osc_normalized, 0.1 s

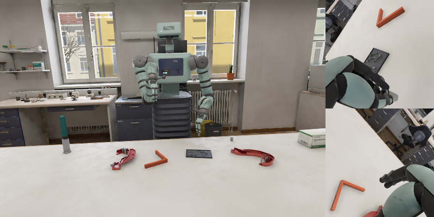R 424 -133 320, 0 0 -100, 100 0 0, 81, tips 13 -10 103, 18 89 104, 3 89 105. L 359 150 79, 0 0 -100, -87 49 0, 3, tips 13 -31 105, 18 -50 105, 3 -44 106. Base. Camera 1555 -144 515, -97 5 -22, 6 100 -3

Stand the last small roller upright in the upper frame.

[0.000, 0.000, 0.000, 0.000, 0.000, 0.000, -1.00, 0.000, 0.000, 0.000, 0.000, 0.000, 0.000, 0.000, 0.000, 0.000, -0.001, 0.003, 0.045, 0.000, 0.000, 0.000, 0.99, 0.000, 0.000, 0.000, 0.000, 0.000, 0.000, 0.000, 0.000, 0.000, 0.000, 0.000, 0.000]
